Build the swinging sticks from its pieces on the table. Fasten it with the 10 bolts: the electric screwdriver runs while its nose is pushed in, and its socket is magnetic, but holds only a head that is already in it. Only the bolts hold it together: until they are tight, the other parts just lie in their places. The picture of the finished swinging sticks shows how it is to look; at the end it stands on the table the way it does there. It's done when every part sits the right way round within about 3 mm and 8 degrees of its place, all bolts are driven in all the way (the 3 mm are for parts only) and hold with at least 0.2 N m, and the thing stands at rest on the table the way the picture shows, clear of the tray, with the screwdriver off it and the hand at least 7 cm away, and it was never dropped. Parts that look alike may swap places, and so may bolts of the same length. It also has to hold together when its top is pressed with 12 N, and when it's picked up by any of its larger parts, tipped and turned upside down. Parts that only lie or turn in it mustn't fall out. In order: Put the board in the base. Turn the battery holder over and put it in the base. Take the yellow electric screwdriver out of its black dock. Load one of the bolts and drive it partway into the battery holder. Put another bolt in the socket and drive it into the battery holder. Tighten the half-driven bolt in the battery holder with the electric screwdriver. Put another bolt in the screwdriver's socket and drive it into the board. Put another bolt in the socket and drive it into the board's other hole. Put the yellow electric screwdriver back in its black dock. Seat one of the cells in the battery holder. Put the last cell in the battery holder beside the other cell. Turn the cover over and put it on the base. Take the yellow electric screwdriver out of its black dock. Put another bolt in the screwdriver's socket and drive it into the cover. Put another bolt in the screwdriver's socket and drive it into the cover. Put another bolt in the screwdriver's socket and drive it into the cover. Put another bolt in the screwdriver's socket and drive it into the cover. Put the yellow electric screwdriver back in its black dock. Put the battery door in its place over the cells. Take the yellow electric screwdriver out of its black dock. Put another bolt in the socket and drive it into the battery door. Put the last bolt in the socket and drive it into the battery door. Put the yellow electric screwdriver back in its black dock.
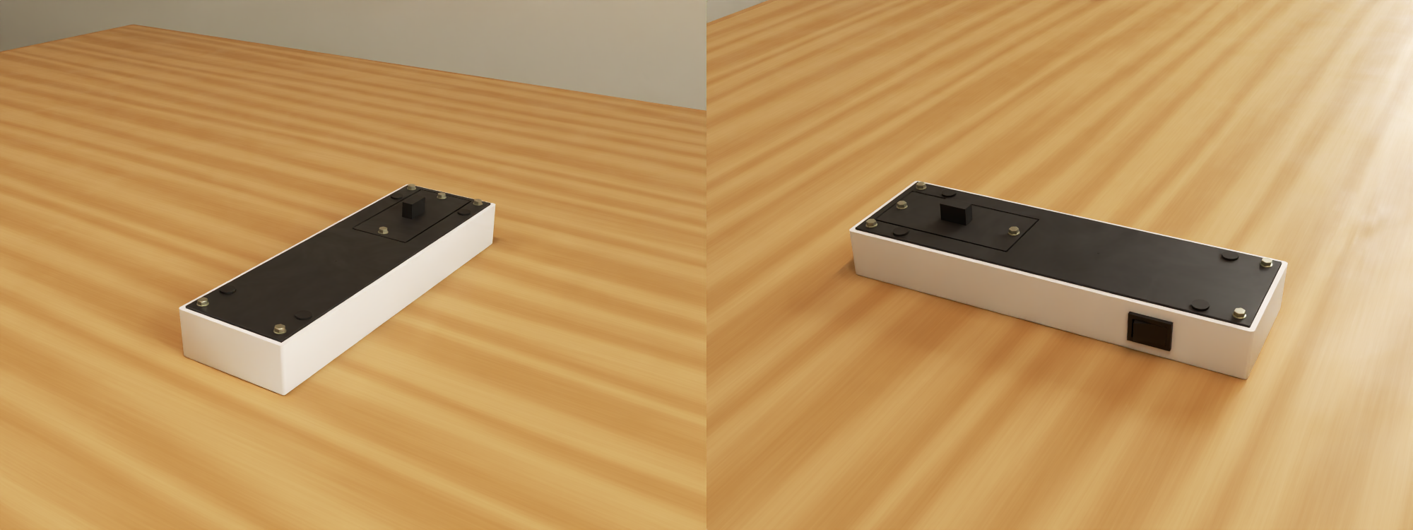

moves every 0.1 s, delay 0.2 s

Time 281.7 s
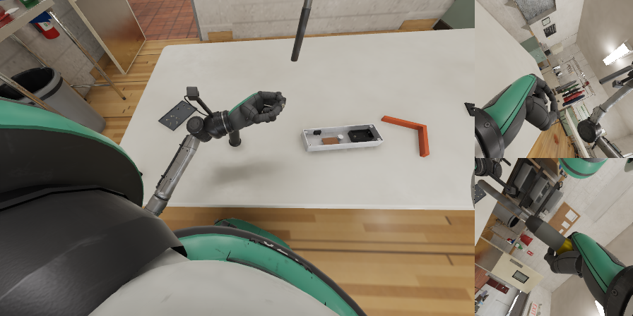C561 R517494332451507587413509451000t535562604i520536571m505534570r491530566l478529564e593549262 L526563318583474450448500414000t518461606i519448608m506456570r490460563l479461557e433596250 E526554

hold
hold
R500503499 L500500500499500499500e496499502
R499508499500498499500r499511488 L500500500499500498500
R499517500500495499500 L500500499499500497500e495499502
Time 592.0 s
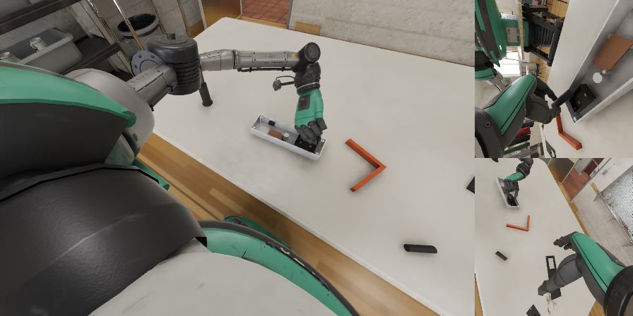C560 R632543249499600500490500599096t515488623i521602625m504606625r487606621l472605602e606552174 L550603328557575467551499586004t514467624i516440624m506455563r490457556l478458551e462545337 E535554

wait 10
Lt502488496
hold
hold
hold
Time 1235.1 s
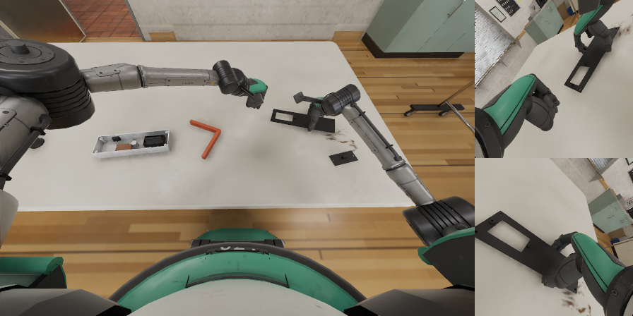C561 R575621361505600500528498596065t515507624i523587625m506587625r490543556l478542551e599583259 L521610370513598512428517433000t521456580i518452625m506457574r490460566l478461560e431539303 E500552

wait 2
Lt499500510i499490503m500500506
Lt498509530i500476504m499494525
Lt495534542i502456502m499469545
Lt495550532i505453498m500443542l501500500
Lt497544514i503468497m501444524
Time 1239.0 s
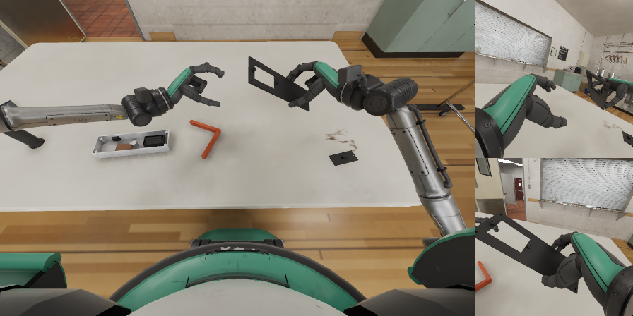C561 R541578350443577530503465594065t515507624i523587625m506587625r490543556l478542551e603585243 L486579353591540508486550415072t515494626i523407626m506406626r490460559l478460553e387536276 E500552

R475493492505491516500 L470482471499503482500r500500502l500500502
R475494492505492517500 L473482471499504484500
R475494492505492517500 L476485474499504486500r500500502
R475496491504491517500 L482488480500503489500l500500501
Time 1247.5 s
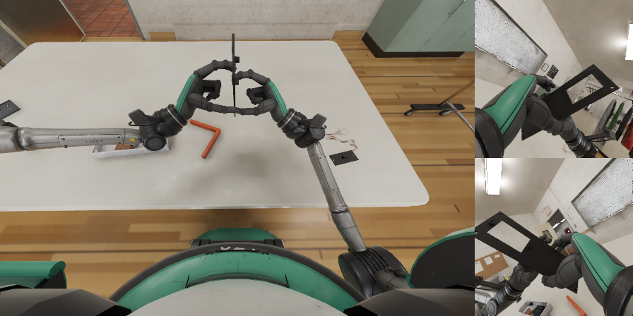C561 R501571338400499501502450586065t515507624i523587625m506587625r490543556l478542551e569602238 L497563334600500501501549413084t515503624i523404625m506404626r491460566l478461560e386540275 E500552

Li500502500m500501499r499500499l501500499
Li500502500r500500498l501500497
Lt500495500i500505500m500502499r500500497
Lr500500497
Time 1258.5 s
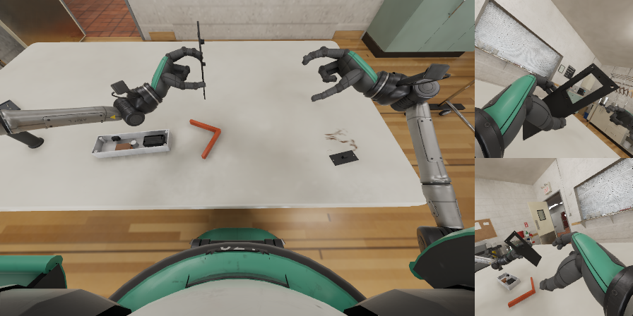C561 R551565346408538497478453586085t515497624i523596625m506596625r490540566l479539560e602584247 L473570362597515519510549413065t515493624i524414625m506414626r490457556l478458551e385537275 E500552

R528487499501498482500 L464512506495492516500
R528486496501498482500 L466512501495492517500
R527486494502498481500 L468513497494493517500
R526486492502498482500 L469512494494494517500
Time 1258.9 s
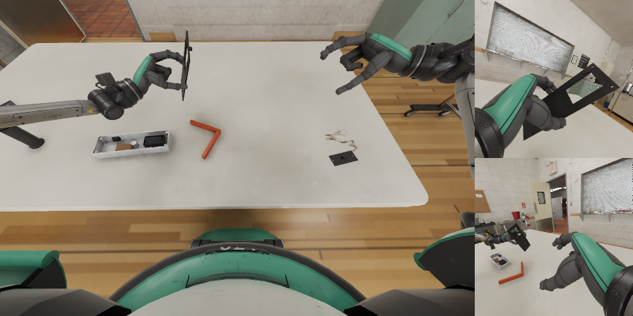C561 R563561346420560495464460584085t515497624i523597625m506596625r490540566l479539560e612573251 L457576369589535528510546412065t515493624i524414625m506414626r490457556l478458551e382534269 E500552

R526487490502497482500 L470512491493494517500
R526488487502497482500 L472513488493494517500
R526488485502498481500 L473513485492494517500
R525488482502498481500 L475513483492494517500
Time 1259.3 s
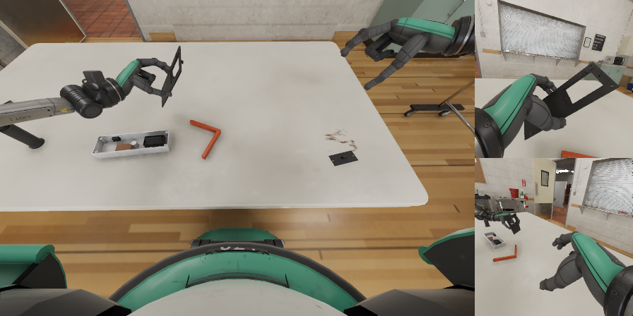C561 R574556343438578494452469582085t515497624i523597625m506596625r490540566l479539560e618562252 L444582367575557532508541409065t515493624i524414625m506414626r490457556l478458551e377532261 E500552

R525488480502498482500 L476512482492495517500
R524488478502497482500 L477514481491495517500
R524488476503497482500 L477513480491496517500
R524488473503498482500 L478514479490496517500
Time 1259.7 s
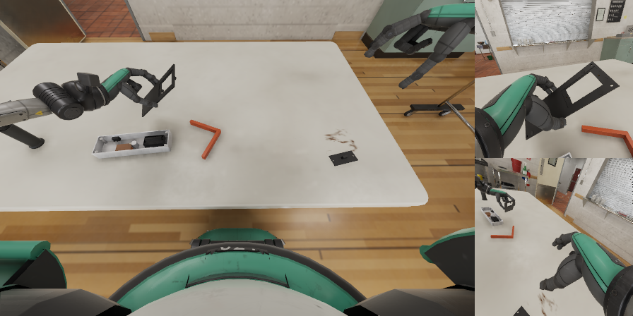C561 R585552336461592495444480580085t515497624i523597625m506596625r490540566l479539560e623553247 L432589360557577530507532406065t515493624i524414625m506414626r490457556l478458551e374531251 E500552

R523490472503498483500 L479513478490496516500
R521491473502498484500 L480513477490495516500
R517493477501498487500 L480513476490496516500
R512494483501499490500 L480514476490496516500
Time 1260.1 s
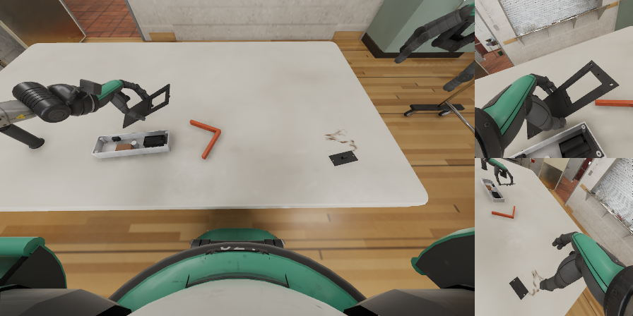C561 R596548326485599499438491578085t515497624i523597625m506596625r490540566l479539560e626549241 L422595352535591522506521403065t515493624i524414625m506414626r490457556l478458551e372532244 E500552

R507497490500499494500 L481514476490496516500t498515502i501493501m500495501r500502507l501502506
R503498496 L483513478490496515500t498521503
R498500503500500502500 L507495509503502494500
hold
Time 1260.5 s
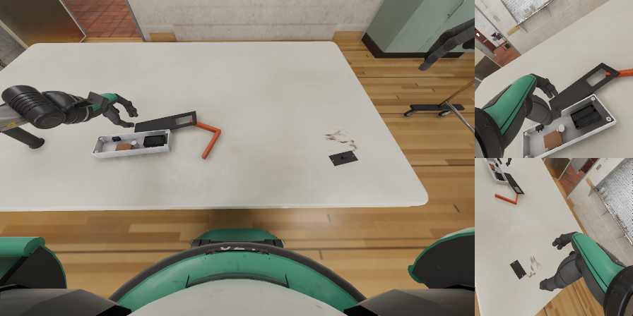C561 R602546319499600500436499576085t515497624i523597625m506596625r490540566l479539560e625551239 L413601342513599511509510401030t517470623i523426625m506424624r490458558l478459553e372533239 E500552

Lr500500502l500500502
Lr500500502
R500500499 Lr500500502
Lr500501502l500501501
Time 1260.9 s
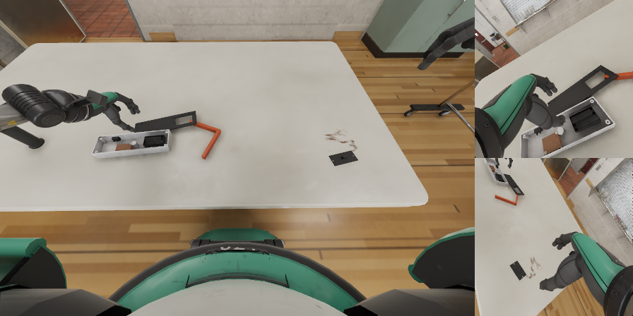C561 R601546320497600500436498576085t515497624i523597625m506596625r490540566l479539560e625551239 L415599344518597513508512401055t515488625i524418626m506418625r490459564l479460558e372533239 E500552

L500499500
hold
hold
hold
hold
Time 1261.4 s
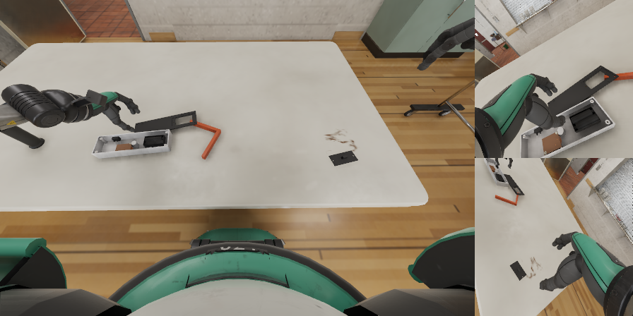C561 R601546320497600500436498576085t515497624i523597625m506596625r490540566l479539560e625551239 L415599344518597513508512401055t515489625i524418626m506418625r490460566l478461560e372533239 E500552

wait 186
L501500500
L504501503
L508503506498499501500t500504500i500496500m500495500
L513506511497498501500t500505500i500494500m500494500
L519508515496497502500t500503500i500497500m500496500
L526510518495497503500t500507500i500493500m500494500
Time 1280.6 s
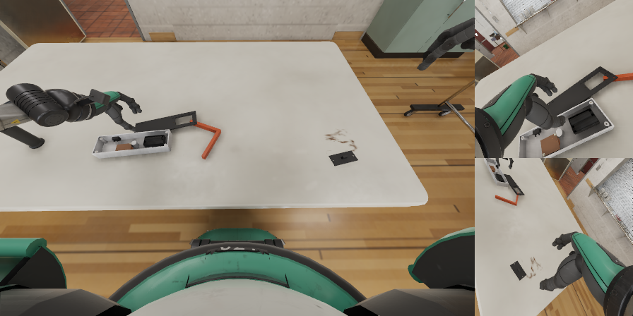C561 R601546320497600500436498576085t515497624i523597625m506596625r490540566l479539560e625551239 L417600345518598513508511401057t515489625i524417626m506417625r490460566l478461560e372533242 E500552

L530510520495497503500t500505500i500496500m500496500
L533511521496496503500t500509500i500491500m500491500e518492548
L532511520497496504500t500507500
L530510517498496504500
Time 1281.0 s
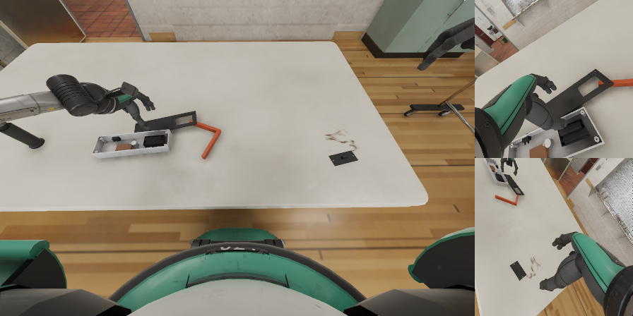C561 R601546320497600500436498576085t515497624i523597625m506596625r490540566l479539560e625551239 L426604352514599507512505401071t515496625i524410626m506410625r490460566l478461560e376530257 E500552

L526508514499497503500
L519505509500498502500
L511503505
L504501503
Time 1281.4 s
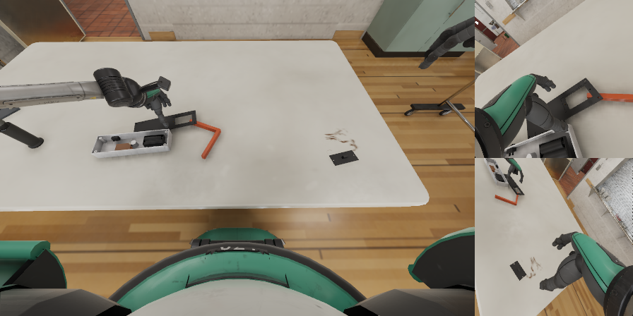C561 R601546319497600500436498576085t515497624i523597625m506596625r490540566l479539560e625550239 L437607358510599504517502401084t515503625i524404626m506404625r490460566l478461560e384528273 E500552

L501500501500499500500
hold
hold
hold
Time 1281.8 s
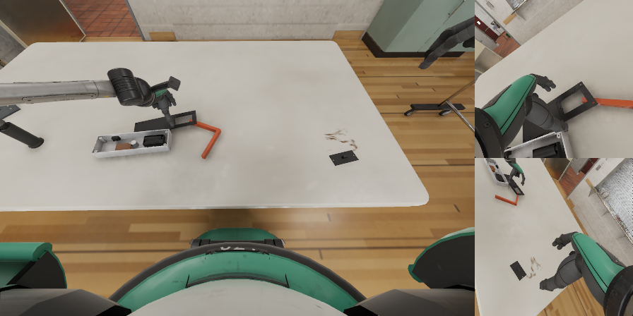C561 R601545319497600500436498576085t515497624i523597625m506596625r490540566l479539560e625550239 L441609360508600504518503402085t515503625i524404626m506404625r490460566l478461560e386528276 E500552

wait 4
L500500500
L500502500
L500505500
L500510501
L500514501500501500500
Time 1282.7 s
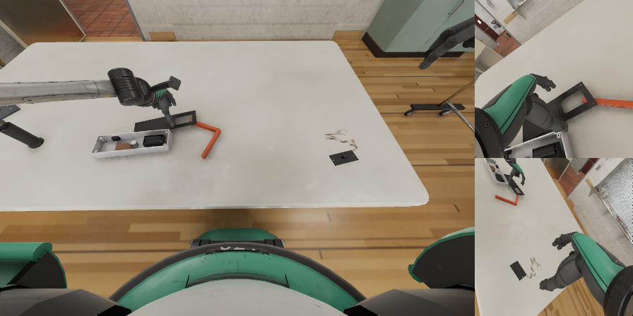C561 R601546319497600500436498576085t515497624i523597625m506596625r490540566l479539560e625550239 L441609360508600504518503402085t515503625i524404626m506404625r490460566l478461560e386528276 E500552

L500516502
L501517502
L501514501
L501510500
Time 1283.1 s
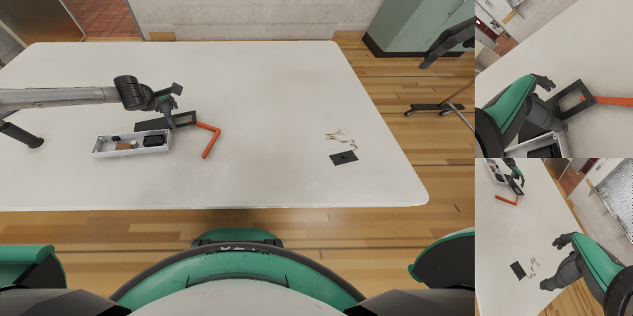C561 R601546319497600500436498576085t515497624i523597625m506596625r490540566l479539560e625550239 L441613360508600504518502402085t515503625i524404626m506404625r490460566l478461560e387530278 E500552

L501505500
L501503500
L500502500
hold
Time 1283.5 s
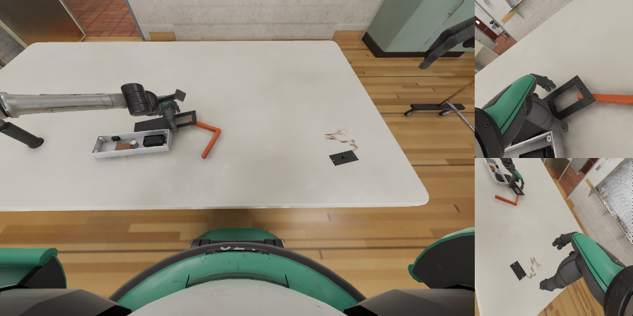C561 R601546319497600500436498576085t515497624i523597625m506596625r490540566l479539560e625550239 L441618361508600504518503402085t515503625i524404626m506404625r490460566l478461560e389532279 E500552

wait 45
Li500501500m500502500
Lt500494500i500506500m500507500
Lt500490500i500510500m500512500
Li500510500m500512500
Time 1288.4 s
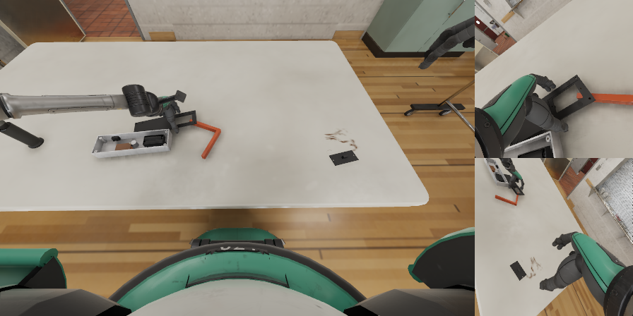C561 R601546319497600500436498576085t515497624i523597625m506596625r490540566l479539560e625550239 L441619361508600504518503402084t515503625i524404626m506404625r490460566l478461560e389533279 E500552

Lt500491500i500508500m500505500
Lt500502500i500498500m500500499
Lt500498500i500499500m500501500r500500498l501500499
Lt500497500r500500497l501500497
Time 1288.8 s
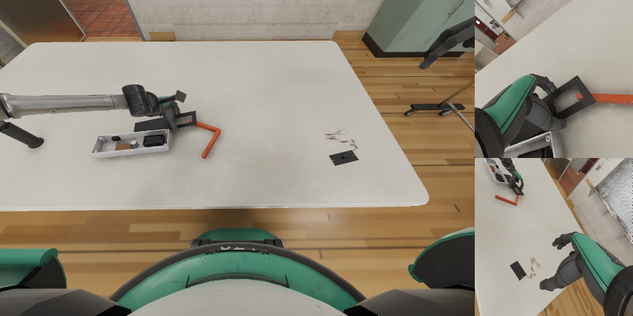C561 R601546319497600500436498576085t515497624i523597625m506596625r490540566l479539560e625550239 L441619361508600504518503402068t515496625i524414626m506414625r490460566l478461560e389533279 E500552

Lm500502500r500500497
Li500501500m500503500r500500497
Lr500499498l500499498
Lr500499498
hold
Lr500499499
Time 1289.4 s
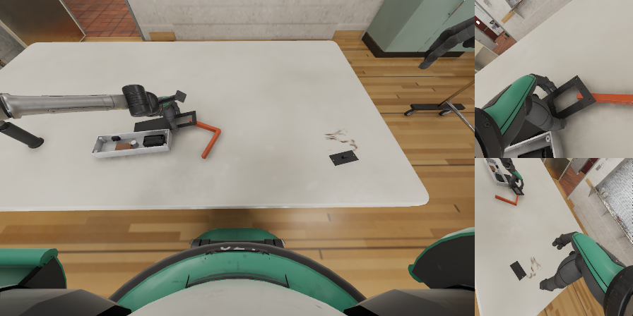C561 R601546319497600500436498576085t515497624i523597625m506596625r490540566l479539560e625550239 L441619361508600504518503402068t515496625i524413626m506414626r490460563l479461557e389533279 E500552

hold
Lt500494500i499502500m500504499
Lt501491500i499504500m500505499r500499498l500499498
Lt501491500m500506499r500500497
Lt501490500i500505500r500500497l500500498
Lt500490500m500507499r499499497l500499498
hold
Ll500499498
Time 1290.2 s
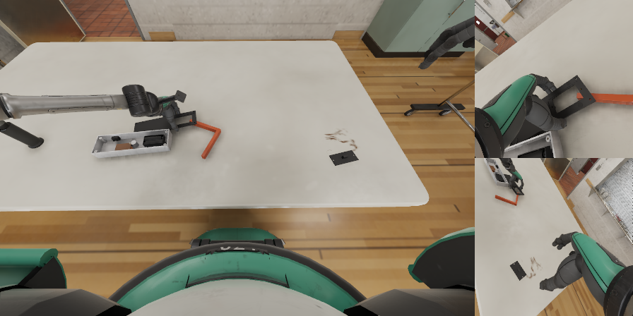C561 R601546319497600500436498576085t515497624i523597625m506596625r490540566l479539560e625550239 L441619361508600504518503402066t515495625i524414626m506414625r490459558l479459553e389533279 E500552

Lr500499499
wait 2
L500499500500501500500
L500499501500503500500
L499499502500504500500
L499500502500505500500
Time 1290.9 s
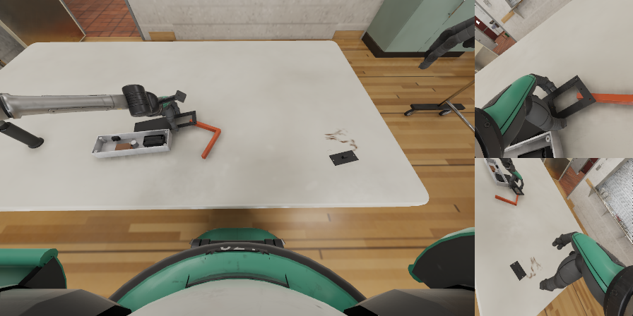C561 R601546319497600500436498576085t515497624i523597625m506596625r490540566l479539560e625550239 L441619361508600504518503402066t515495625i524414626m506414625r490457556l478458551e389533279 E500552

L500500502500506500500
L500500503500507500500
L500499503501507500500
L501499503501507500500
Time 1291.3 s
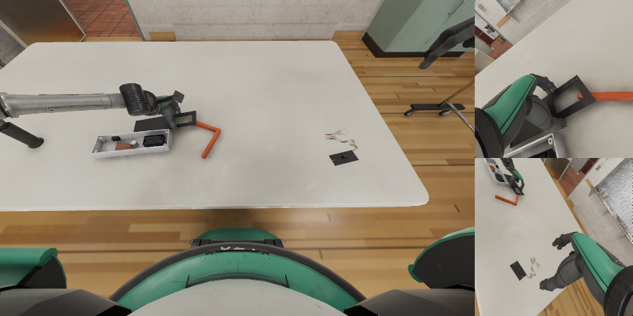C561 R601546319497600500436498576085t515497624i523597625m506596625r490540566l479539560e625550239 L441619362509600503511502401066t515495625i524414626m506414625r490457556l478458551e388532279 E500552

L501499503500507500500
L501499503500506500500t499490500
L500499502500506500500e502495502
L500500502500505500500
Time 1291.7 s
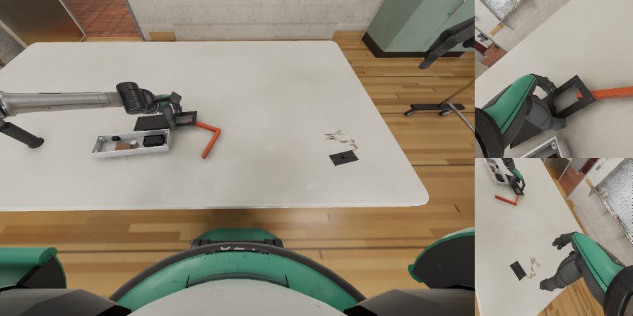C561 R601546319497600500436498576085t515497624i523597625m506596625r490540566l479539560e625550239 L441619363509600503502503400066t516495625i524414626m506414625r490457556l478458551e389532279 E500552

L500500501500504500500
hold
L500500500
hold
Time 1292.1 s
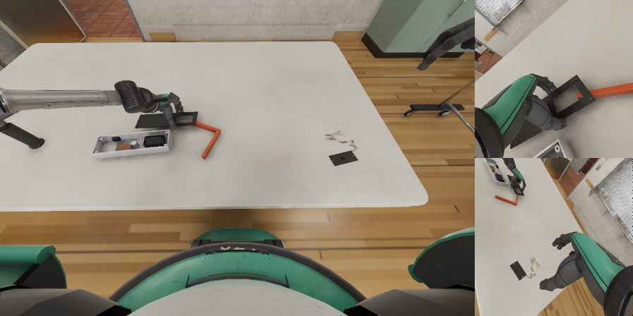C561 R601546320497600500436498576085t515497624i523597625m506596625r490540566l479539560e625551239 L442619364509600502494503400066t516495625i524414626m506414625r490457556l478458551e389531280 E500552

Lt498490500
hold
hold
hold
hold
hold
hold
Li501504500
hold
hold
Li500504500
hold
hold
Lt497490500
hold
hold
Lt498490500
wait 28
Lt499495500i500502500m500503500
Lt500501500i500501500m500501500
Li500499500m500499500
Lt500502500i500498500m500498500
Lt500502500i500497500m500498500
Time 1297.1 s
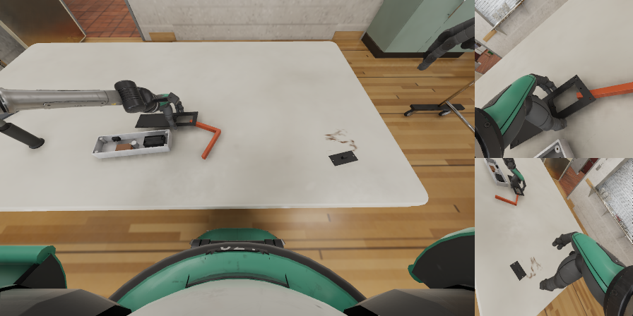C561 R601546320497600500436498576085t515497624i523597625m506596625r490540566l479539560e625551239 L442619364509600502494503400067t515496625i524413626m506414625r490457556l478458551e389531280 E500552

Lt500503500i500497500m500497500
Lt500505500i500493500m500492500r500502503l500502503
L500499500r500503504l500501503
Lr500502507l501502506
Li499499500l500500504
Lr500500504l500500503
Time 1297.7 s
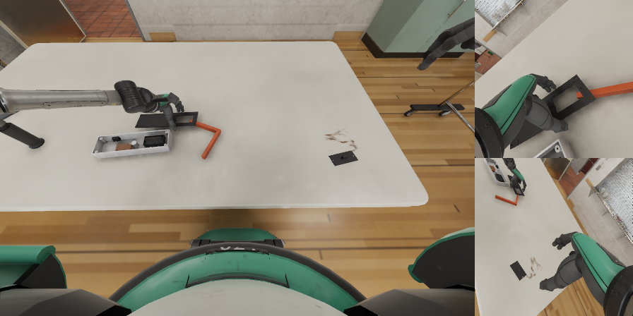C561 R601546320497600500436498576085t515497624i523597625m506596625r490540566l479539560e625551239 L442619364509600502493503400082t515502624i524405626m506405625r490459559l478459553e389531280 E500552

Lr500500502l500500502
Lr500500502
Lr500500502
Ll500500501
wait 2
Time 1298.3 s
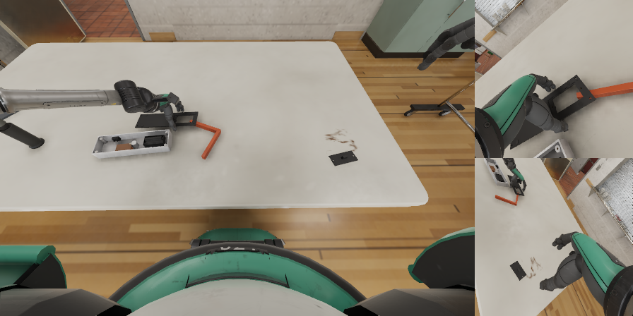C561 R601546320497600500436498576085t515497624i523597625m506596625r490540566l479539560e625551239 L442619364509600502493503400083t515503624i523404626m506404625r490460566l478460559e389531280 E500552

Ll501501501
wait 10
L499500500
L497500500
L493500499
L490500499500499500500
L487501499
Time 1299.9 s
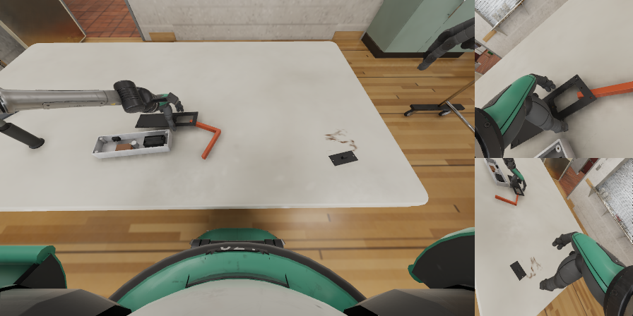C561 R601546320497600500436498576085t515497624i523597625m506596625r490540566l479539560e625551239 L441619364509600502493503400083t515503624i523404626m506404625r490460566l479461560e389531280 E500552

L486501500500498500500
L486501500
L486500499e494505492
L487500499500499501500
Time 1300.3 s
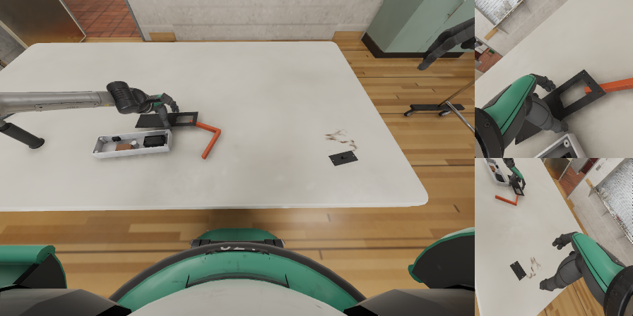C561 R601546320497600500436498576085t515497624i523597625m506596625r490540566l479539560e625551239 L436620364509600502495503400083t515503624i523404626m506404625r490460566l479461560e388531278 E500552

L490501499
L494500500
hold
hold
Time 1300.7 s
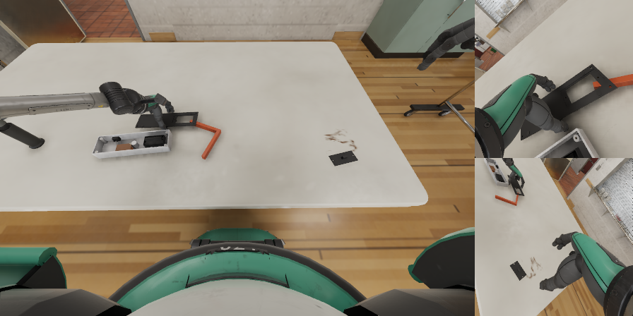C561 R601546320497600500436498576085t515497624i523597625m506596625r490540566l479539560e625551239 L431620364508600503496503400083t515503624i523404626m506404625r490460566l479461560e386532275 E500552

hold
hold
hold
hold
hold
L500500500
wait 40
L500500500
hold
hold
hold
hold
hold
hold
Lt500498500i500501500m500503500
Lt500492500i500507500m500508500
Lt500489500i500511500m500512500
Lt499489500i500510500m500510500
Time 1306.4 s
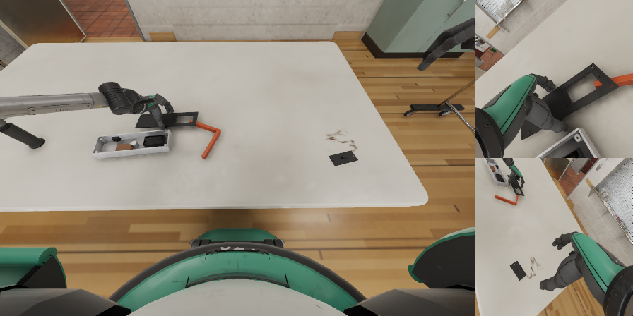C561 R601546320497600500436498576085t515497624i523597625m506596625r490540566l479539560e625551239 L431620364508600502496503400083t515503624i523404626m506404625r490460566l479461560e386532275 E500552

Lt500501500i500498500m500500499
Lt500498500i500497500m500499500r500500498l500500498
Lt500497500i500498500r500500497
Lt500496500i500502500m500503500l500500497
L500500500r500500497
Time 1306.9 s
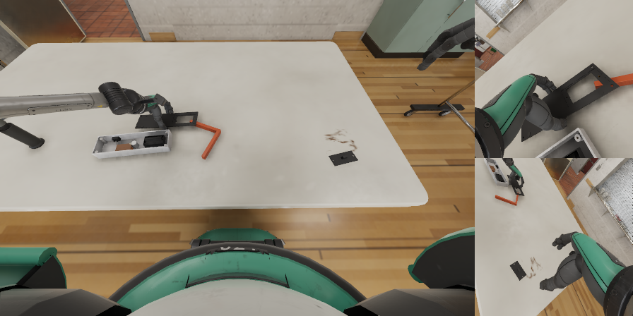C561 R601546320497600500436498576085t515497624i523597625m506596625r490540566l479539560e625551239 L431620364508600502496503400069t516495625i523410626m506412625r490460565l479461559e386532275 E500552

Ll500499498
Lt500496500r500499498
Lm500503500l500499499
Lr500499499
Lt500491500i500504500m500506500
Lt500484500i500507500m500509499r500499498l500500499
Lt500481499i500509500m500510499r500500497l500499498
Lt500480499i499509500m500511499r500499497
Lr500499497l500499498
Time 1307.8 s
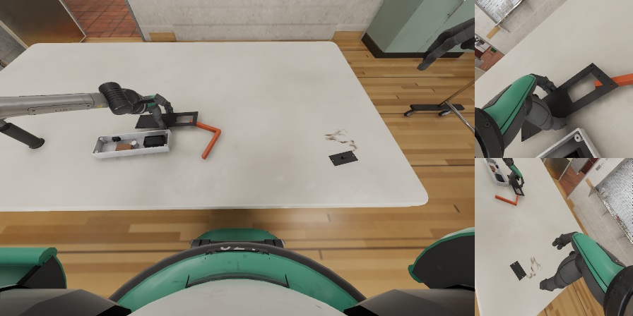C561 R601546320497600500436498576085t515497624i523597625m506596625r490540566l479539560e625551239 L431620364508600502496503400066t516493625i524412626m506413625r490458560l478460555e386532275 E500552

Lm500511498l500499498
hold
Lr500499499
hold
hold
Ll500500499
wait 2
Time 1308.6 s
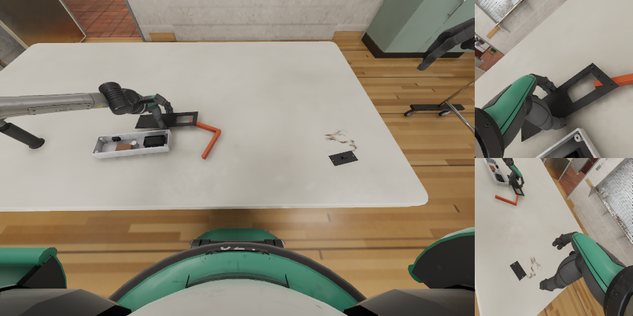C561 R601546320497600500436498576085t515497624i523597625m506596625r490540566l479539560e625551239 L431620364508600502496503400065t515493625i523413626m506413625r490457556l478458551e386532275 E500552

Lt501480499
L500498499
L500496499
L500493500
L501492500
L501492500
L500494500
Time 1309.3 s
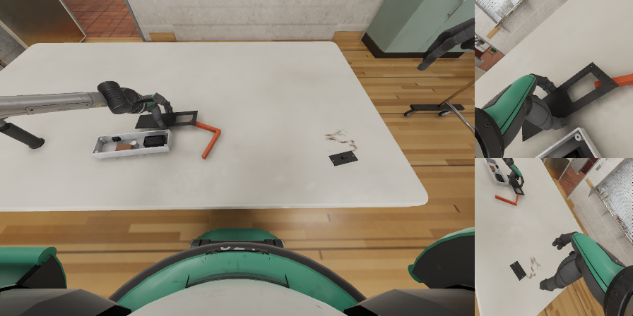C561 R601546320497600500436498576085t515497624i523597625m506596625r490540566l479539560e625551239 L431619364508600502496503400065t515493625i523413626m506413625r490457556l478458551e385532275 E500552

hold
hold
hold
hold
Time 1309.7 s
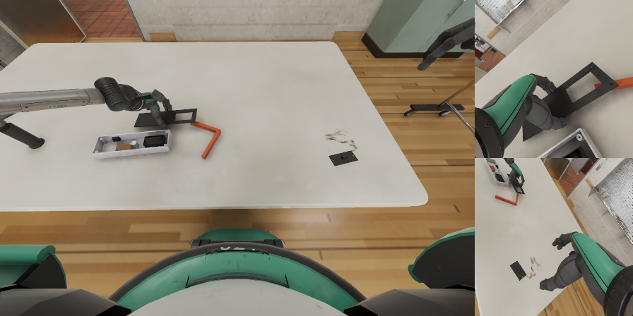C561 R601546320497600500436498576085t515497624i523597625m506596625r490540566l479539560e625551239 L431617364508600502496503400065t515493625i523413626m506413625r490457556l478458551e385531274 E500552

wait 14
Li500508500m499511499
hold
hold
Lm500511498
hold
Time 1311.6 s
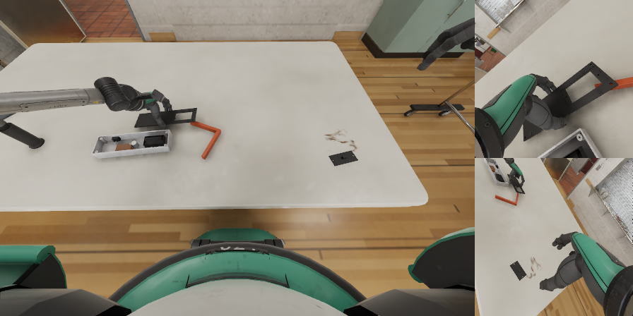C561 R601546320497600500436498576085t515497624i523597625m506596625r490540566l479539560e625551239 L431617364508600502496503400065t515493625i524413626m506413626r490457556l478458551e385531274 E500552

hold
hold
Lt501480498
hold
hold
